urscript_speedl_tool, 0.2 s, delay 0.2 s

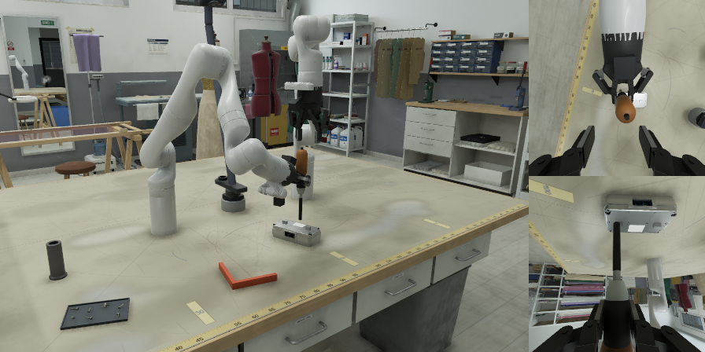R 113 366 1268, 51 42 75, -82 0 57, 30. L 135 221 1271, 0 100 0, -80 0 60, 59. Camera 599, 0 27 96, 100 0 0

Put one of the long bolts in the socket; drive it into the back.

speedl(in_tool([-0.001, -0.005, 0.004, 0.00, 0.00, 0.00]), a=5) # right
rq_move(210) # right
speedl(in_tool([0.000, 0.000, 0.000, 0.00, 0.00, 0.00]), a=5) # left
rq_move(80) # left
